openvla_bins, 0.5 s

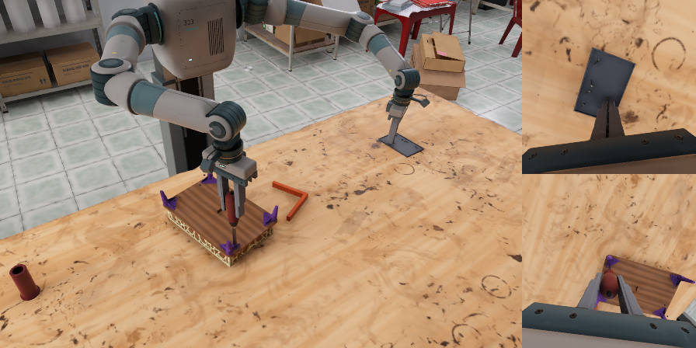R -71 87 1061, 1 77 63, -81 -36 46, 35. L 511 -134 1646, -3 78 63, -47 54 -70, 2. Base. Camera 1684, 0 -79 -62

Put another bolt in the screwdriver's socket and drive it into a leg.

128 126 131 128 128 128 0 128 128 128 128 128 128 0 128 128 128
